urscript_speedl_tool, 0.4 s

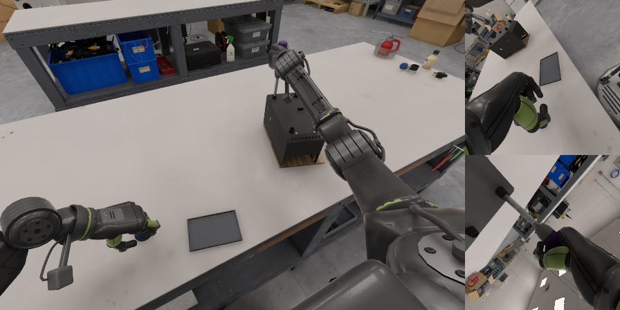R 208 317 790, 66 11 74, -74 24 63, 0, tips 35 64 103, 20 39 67, 5 38 67, -10 33 64, -22 32 61. L -216 512 210, 3 100 2, -84 4 -54, 6, tips 17 -32 106, 18 -62 108, 6 -44 75, -10 -40 66, -21 -39 60. Base. Head -26 46. Camera 606, 0 72 69, 100 0 0

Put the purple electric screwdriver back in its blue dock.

speedl(in_tool([-0.064, -0.014, -0.021, -0.01, 0.01, 0.00]), a=5) # right
rq_move(255) # right
set_thumb([0.000, 0.000, 0.000]) # right
set_index([0.000, 0.000, 0.000]) # right
set_middle([0.003, 0.001, 0.000]) # right
set_ring([0.000, 0.000, 0.000]) # right
set_little([0.000, 0.000, 0.000]) # right
speedl(in_tool([-0.055, 0.098, -0.093, -0.01, -0.02, -0.56]), a=5) # left
rq_move(239) # left
set_thumb([0.000, 0.000, 0.000]) # left
set_index([0.000, 0.000, 0.000]) # left
set_middle([0.000, 0.000, 0.000]) # left
set_ring([0.000, 0.000, 0.000]) # left
set_little([0.000, 0.000, 0.000]) # left
set_base([0.000, 0.000, 0.000])
set_head([0.00, 0.00])
